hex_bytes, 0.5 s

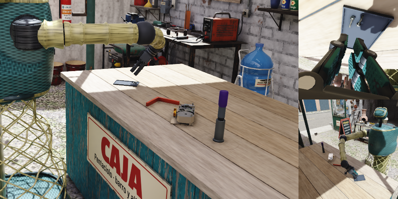R -55 561 2353, -58 80 14, -23 0 -97, 14. Base. Camera 643, 2 30 95, 100 -6 0

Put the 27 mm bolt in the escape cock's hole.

8A27CB90D7E07EE7C2E01800800800
